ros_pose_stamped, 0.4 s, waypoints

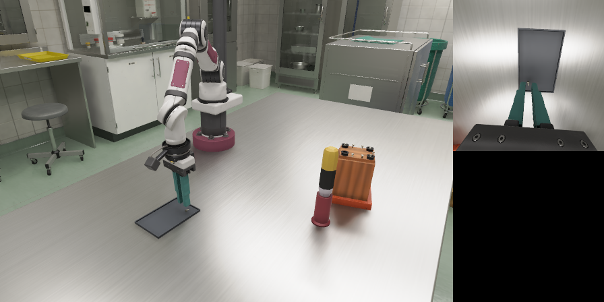R 228 -420 44, 1 7 -100, -99 11 0, 12. Camera 745 -935 530, -53 73 -43, 81 59 0
pose: {position: {x: 0.2278, y: -0.4200, z: 0.0443}, orientation: {x: -0.666, y: 0.745, z: 0.023, w: 0.024}}
gripper: {position: 0.0120}

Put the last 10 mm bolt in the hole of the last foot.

pose: {position: {x: 0.2282, y: -0.4202, z: 0.0300}, orientation: {x: -0.695, y: 0.718, z: 0.023, w: 0.023}}
